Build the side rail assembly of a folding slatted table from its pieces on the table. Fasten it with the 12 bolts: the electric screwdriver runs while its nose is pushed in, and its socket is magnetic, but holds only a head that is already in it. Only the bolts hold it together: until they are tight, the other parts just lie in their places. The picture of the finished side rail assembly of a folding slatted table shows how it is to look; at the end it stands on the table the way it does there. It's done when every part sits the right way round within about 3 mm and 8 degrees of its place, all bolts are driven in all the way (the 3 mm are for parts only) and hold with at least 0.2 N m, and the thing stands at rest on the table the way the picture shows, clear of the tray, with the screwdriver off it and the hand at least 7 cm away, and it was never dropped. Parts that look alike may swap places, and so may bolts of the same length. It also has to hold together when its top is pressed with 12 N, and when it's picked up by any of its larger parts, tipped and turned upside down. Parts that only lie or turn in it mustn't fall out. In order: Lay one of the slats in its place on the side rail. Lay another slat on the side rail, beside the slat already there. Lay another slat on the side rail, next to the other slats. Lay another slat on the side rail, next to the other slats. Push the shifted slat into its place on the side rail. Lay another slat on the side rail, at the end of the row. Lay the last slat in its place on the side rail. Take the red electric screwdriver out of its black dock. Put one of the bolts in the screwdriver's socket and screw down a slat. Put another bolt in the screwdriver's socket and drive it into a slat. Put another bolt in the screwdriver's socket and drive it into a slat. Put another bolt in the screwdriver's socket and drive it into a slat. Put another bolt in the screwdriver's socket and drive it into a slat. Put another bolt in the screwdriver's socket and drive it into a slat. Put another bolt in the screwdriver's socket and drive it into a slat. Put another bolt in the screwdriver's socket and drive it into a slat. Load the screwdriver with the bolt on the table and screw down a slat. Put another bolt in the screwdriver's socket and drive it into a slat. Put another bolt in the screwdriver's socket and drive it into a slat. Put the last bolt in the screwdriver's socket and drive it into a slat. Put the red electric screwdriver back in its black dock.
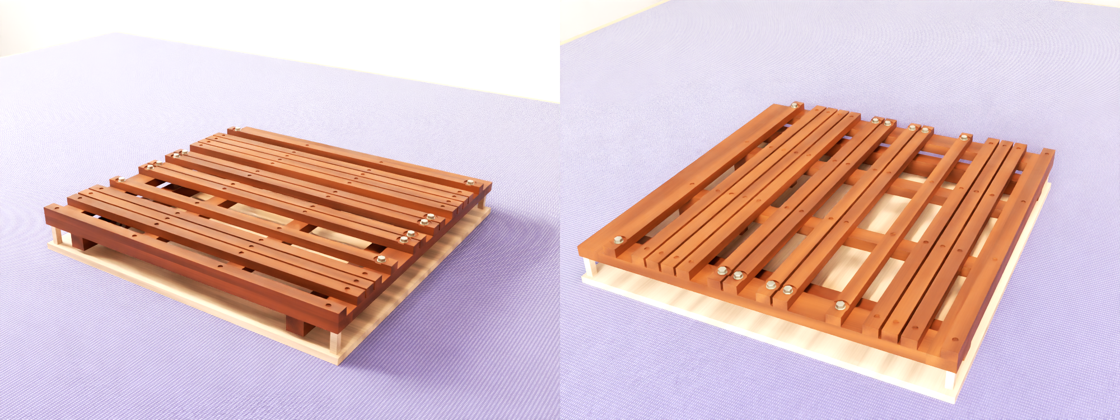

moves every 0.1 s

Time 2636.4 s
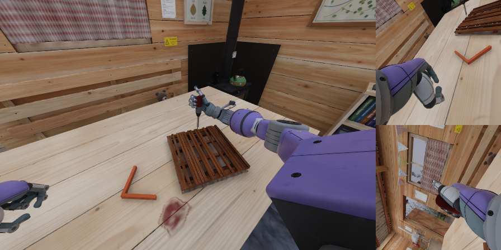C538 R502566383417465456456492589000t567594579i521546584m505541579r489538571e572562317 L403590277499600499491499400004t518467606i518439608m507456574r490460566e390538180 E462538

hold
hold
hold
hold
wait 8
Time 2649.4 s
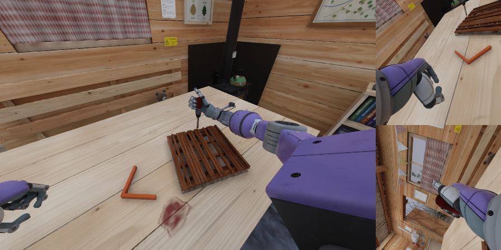C538 R502568383417465456456492589000t567594579i521546584m505541579r489538571e572563317 L403590277499600499491499400004t518467606i518439608m507456574r490460566e390538180 E462538

hold
hold
hold
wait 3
R500500499
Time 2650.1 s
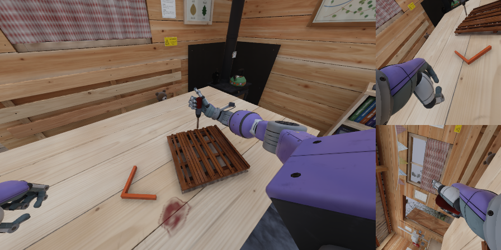C538 R502568383417465456456492589000t567594579i521546584m505541578r489538571e572563317 L403590277499600499491499400004t518467606i518439608m507456574r490460566e390538180 E462538

R500501499
R500502500
R500502500
R500503500
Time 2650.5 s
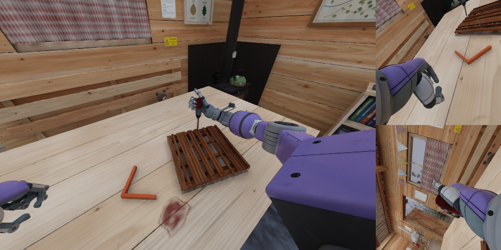C538 R502569383417465456456492589000t567594579i521546584m505541578r489538571e571563317 L403590277499600499491499400004t518467606i518439608m507456574r490460566e390538180 E462538

R500503500
R500502500
hold
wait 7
R500501500
